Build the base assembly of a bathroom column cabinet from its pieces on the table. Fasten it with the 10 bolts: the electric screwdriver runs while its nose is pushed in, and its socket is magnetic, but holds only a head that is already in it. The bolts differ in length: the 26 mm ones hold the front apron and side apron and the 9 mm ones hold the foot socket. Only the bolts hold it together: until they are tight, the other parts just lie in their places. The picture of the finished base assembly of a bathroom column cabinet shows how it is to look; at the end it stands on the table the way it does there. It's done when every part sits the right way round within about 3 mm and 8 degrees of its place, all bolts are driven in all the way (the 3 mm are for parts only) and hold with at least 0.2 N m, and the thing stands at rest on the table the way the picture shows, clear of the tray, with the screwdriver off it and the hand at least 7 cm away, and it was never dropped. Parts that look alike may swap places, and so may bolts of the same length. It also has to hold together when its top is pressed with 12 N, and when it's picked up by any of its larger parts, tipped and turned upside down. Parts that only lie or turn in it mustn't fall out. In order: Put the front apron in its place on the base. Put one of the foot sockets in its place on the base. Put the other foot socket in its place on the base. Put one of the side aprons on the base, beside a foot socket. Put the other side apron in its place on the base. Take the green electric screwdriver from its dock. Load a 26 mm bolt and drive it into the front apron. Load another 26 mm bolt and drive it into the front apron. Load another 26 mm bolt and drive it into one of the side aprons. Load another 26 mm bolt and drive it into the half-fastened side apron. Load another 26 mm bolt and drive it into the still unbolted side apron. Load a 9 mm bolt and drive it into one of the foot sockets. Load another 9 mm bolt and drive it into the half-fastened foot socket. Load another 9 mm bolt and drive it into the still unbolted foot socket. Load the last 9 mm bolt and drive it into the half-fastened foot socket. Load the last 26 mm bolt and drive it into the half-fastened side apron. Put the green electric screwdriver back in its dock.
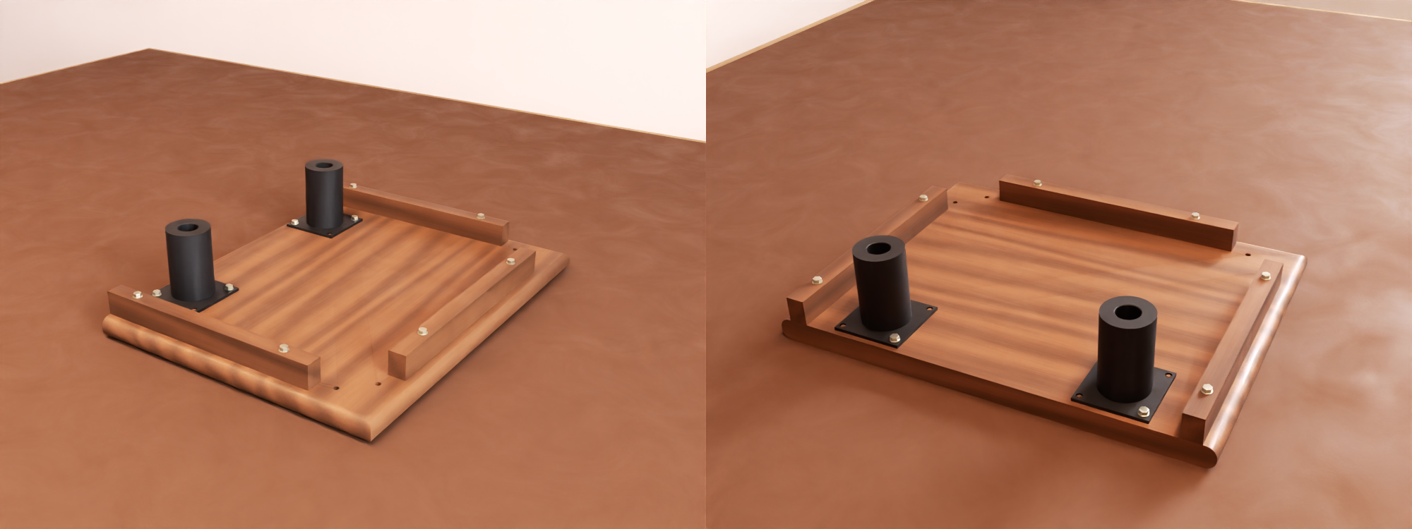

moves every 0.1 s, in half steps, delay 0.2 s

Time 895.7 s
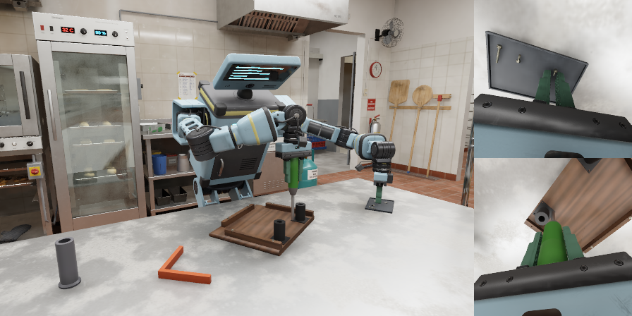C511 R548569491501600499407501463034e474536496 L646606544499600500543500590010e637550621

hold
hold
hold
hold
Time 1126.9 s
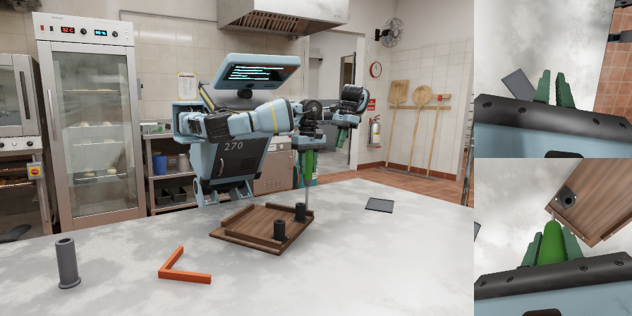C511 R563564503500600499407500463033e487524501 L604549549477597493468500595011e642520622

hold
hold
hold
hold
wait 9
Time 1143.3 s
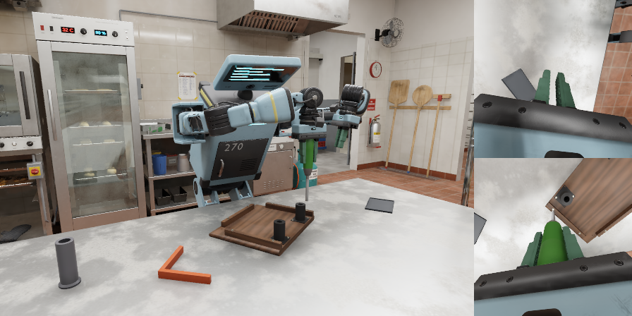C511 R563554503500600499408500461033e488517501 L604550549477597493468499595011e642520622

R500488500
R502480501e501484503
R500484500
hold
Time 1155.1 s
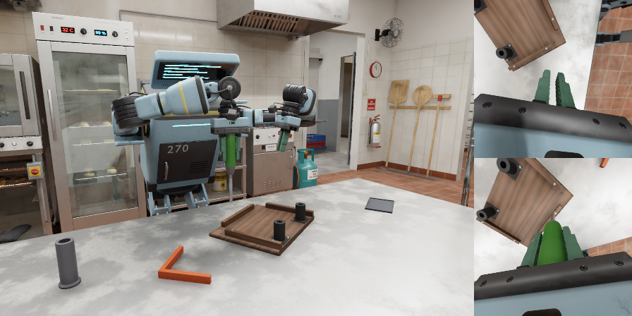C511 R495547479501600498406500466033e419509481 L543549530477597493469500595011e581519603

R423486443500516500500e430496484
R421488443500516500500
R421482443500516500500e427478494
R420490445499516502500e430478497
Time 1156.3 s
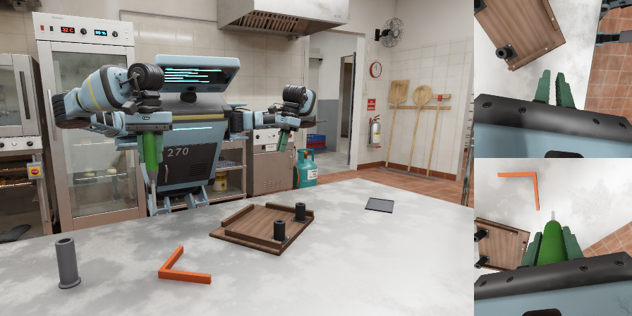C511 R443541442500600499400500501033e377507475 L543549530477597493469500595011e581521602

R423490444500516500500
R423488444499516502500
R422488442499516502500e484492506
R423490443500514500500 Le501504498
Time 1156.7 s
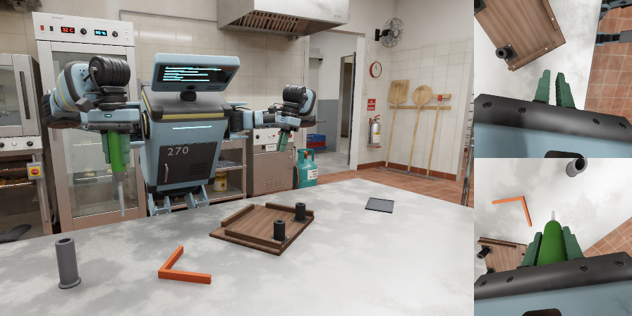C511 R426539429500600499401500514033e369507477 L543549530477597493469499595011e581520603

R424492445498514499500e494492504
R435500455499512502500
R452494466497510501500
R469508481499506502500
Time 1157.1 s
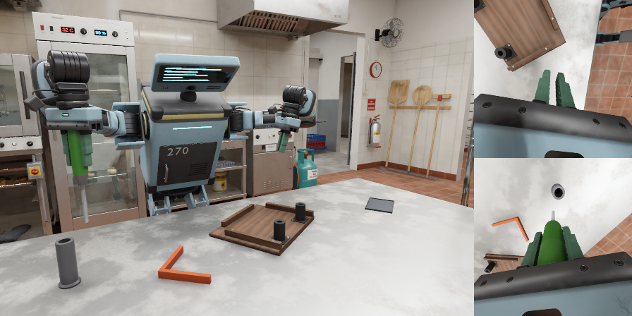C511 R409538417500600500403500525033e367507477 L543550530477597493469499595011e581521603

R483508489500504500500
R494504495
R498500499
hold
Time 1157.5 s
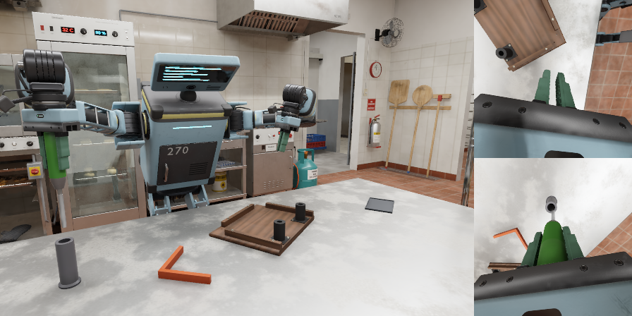C511 R401538412499600499405500530033e367507477 L543549530477597493469499595011e581520603

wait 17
R500498500
hold
hold
hold
hold
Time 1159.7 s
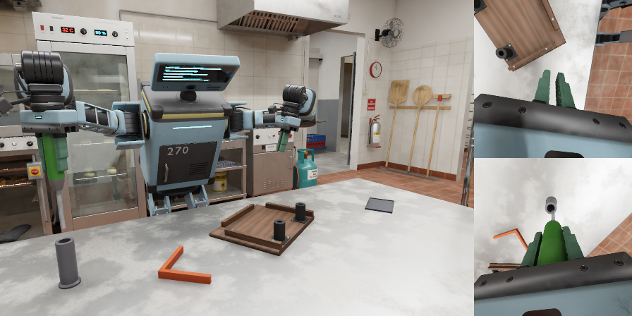C511 R401539411499600499405500530033e367507477 L543549530477597493469499595011e581520603

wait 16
R501500498
R504502497
R504510495
R504518493
R504528493498500499500
R503536495
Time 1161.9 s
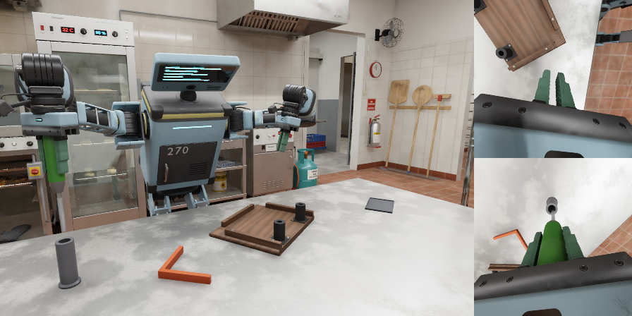C511 R401540411499600499405500530033e368507477 L543549530477597493469499595011e581520603

R499546497
R498554499
R499558502e484520501
R499556502
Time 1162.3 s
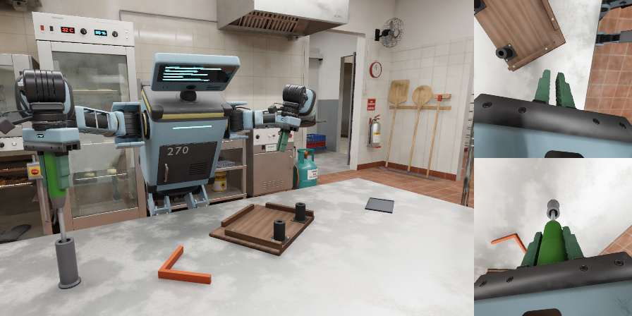C511 R402550409500600498405500530033e367511476 L543549530477597493469499595011e581520603

R499550502
R501546503
R500534500
R499526502
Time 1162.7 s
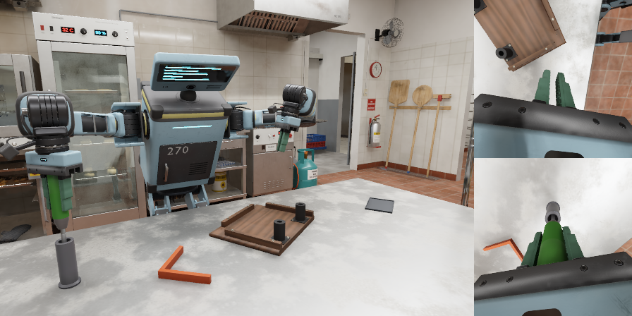C511 R402562410500600498405500530033e363516477 L543549530477597493469499595011e581520603

R502516501
R502510501
hold
R500498500
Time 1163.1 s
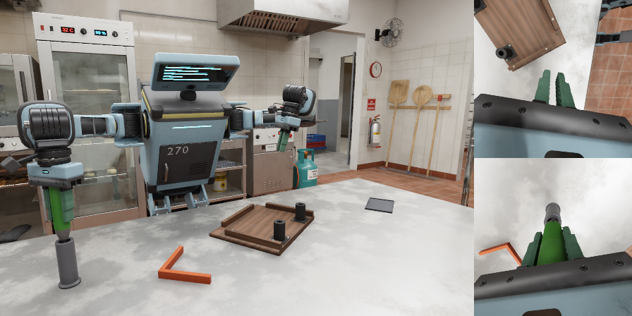C511 R402568410500600498405500530033e362520477 L543549530477597493469499595011e581520603

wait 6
R500500500
R502504501
R502506501
R500506500
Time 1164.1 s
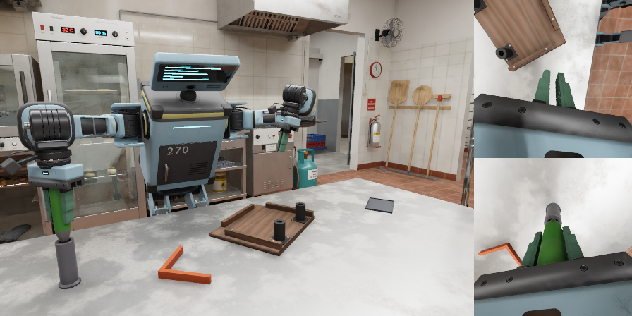C511 R402568410500600498405500530033e363520477 L543549530477597493469499595011e581520603

R500506500
R500506500
R500506500
R500506500
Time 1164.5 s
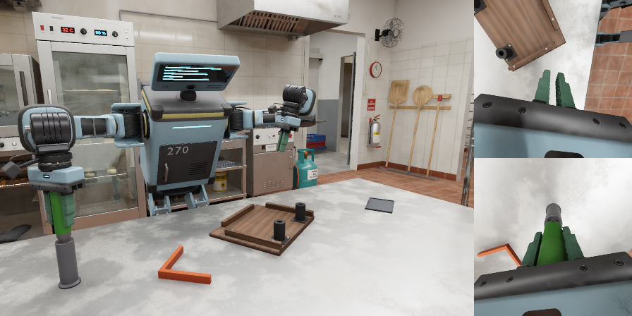C511 R402570410500600498405500530033e363521477 L543549530477597493469499595011e581520603

R502506501
R502508501
hold
R500498500
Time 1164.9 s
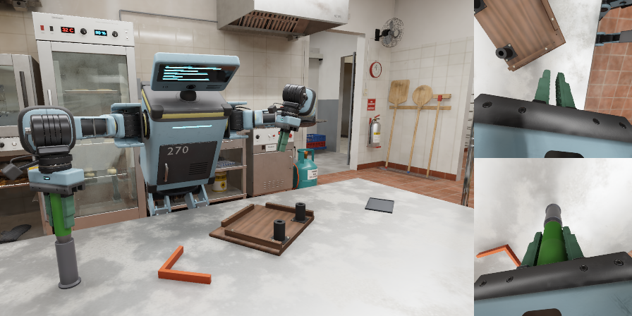C511 R402571410500600498405500530033e362521477 L543549530477597493469500595011e581520603

hold
hold
hold
hold
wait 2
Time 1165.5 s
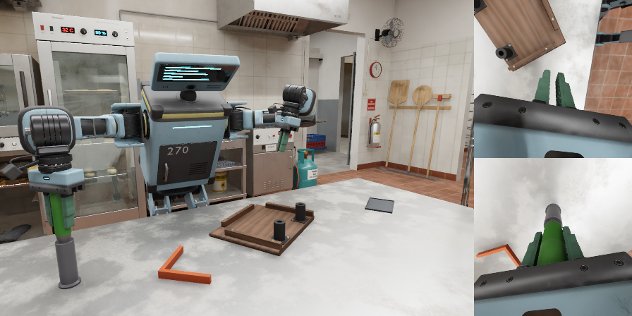C511 R402571410500600498405500530033e362521477 L543549530477597493469499595011e581520603

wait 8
R502500501500500500528
hold
hold
hold
hold
hold
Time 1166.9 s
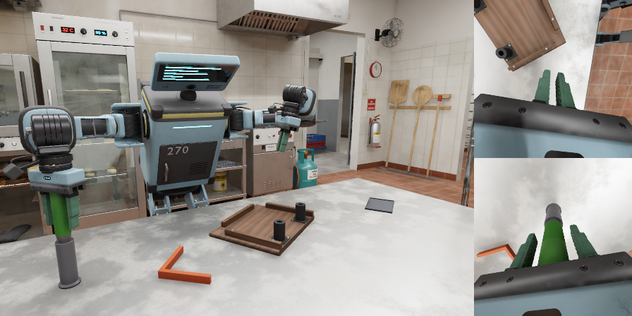C511 R402571410500600498405500530061e363521477 L543549530477597493469500595011e581520603

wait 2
R500498500500500500504
R500486500
R500470500
R499452502500500500497
R499436502
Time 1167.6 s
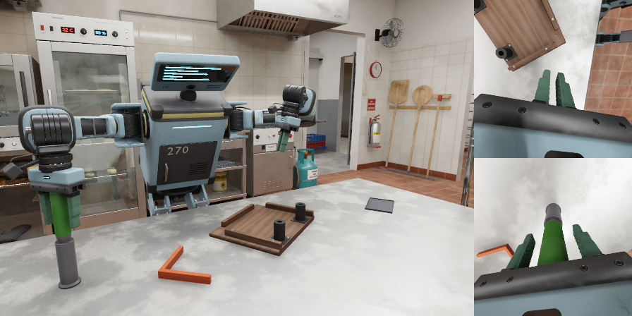C511 R402570410500600498405500530065e363521477 L543549530477597493469499595011e581520603

R498424499
R498422499
R500428500
R502438501
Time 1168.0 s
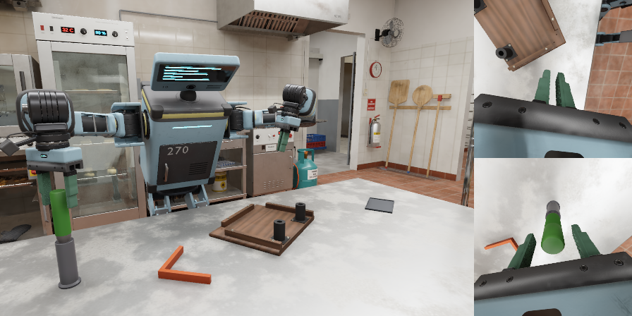C511 R402557410500600498405500530062e364516477 L543549530477597493469499595011e581520603

R502454501
R502470501e510478503
R500486500
hold
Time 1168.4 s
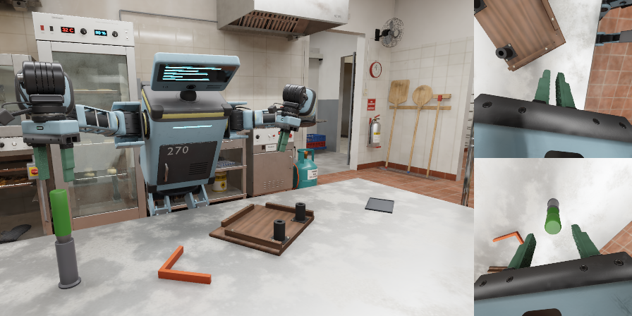C511 R402543410500600498405500530062e368510476 L543549530477597493469499595011e581520603

hold
hold
hold
hold
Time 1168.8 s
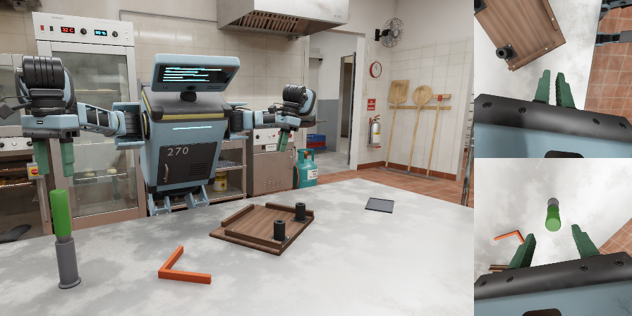C511 R402541410500600498405500530062e368508477 L543549530477597493469500595011e581520603

hold
hold
hold
hold
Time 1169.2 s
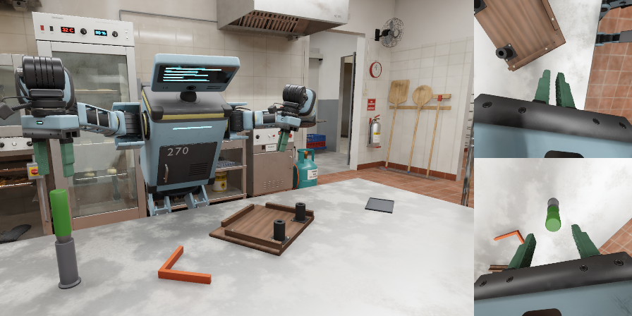C511 R402541410500600498405500530062e368508477 L543549530477597493469500595011e581520603

hold
hold
hold
hold
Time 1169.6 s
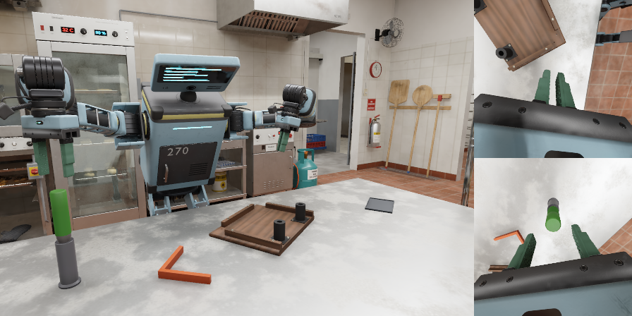C511 R402541410500600498405500530062e368508477 L543549530477597493469499595011e581520603

done
